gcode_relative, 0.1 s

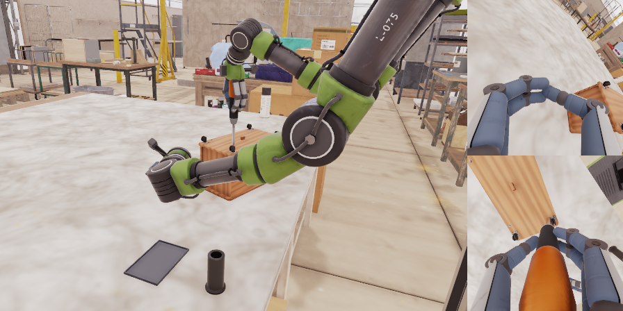R 636 -147 329, 0 -6 -100, -89 46 -2, 20, tips 0 -16 145, 12 20 147, -12 20 147. L 701 130 189, 81 -40 -42, -17 -86 49, 0, tips 0 4 129, 12 -3 130, -12 -5 131. Base. Camera 69 776 565, 48 -80 -35, -85 -53 4

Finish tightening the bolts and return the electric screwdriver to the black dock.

T1 G91 G1 X-0.2 Y0.6 Z-1.2 A0.0 B0.0 C0.0 S4.9
